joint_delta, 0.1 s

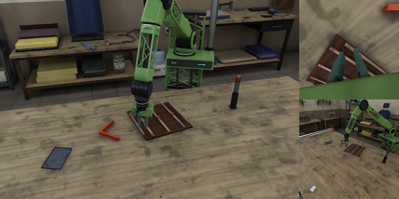R joints 11 53 103 1 23 170, 852 -152 52, 1 0 -100, -3 -100 0, 26. Torso joints 700. Base. Camera 1938 111 874, -85 -18 -50, -20 98 -1

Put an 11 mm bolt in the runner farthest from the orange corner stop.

R500490500500510500500 B500500500
